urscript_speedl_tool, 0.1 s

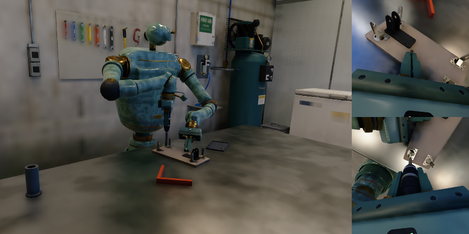R -34 306 1280, 0 100 0, -5 0 -100, 33. L 69 416 1209, -19 57 -80, -97 0 23, 2. Base. Camera 447, 1 21 98, 100 -4 0

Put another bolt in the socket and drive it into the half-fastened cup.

speedl(in_tool([0.000, 0.000, 0.000, 0.00, 0.00, 0.00]), a=5) # right
rq_move(255) # right
speedl(in_tool([0.000, 0.000, 0.000, 0.00, 0.00, 0.00]), a=5) # left
rq_move(255) # left
set_base([0.000, 0.000, 0.00])
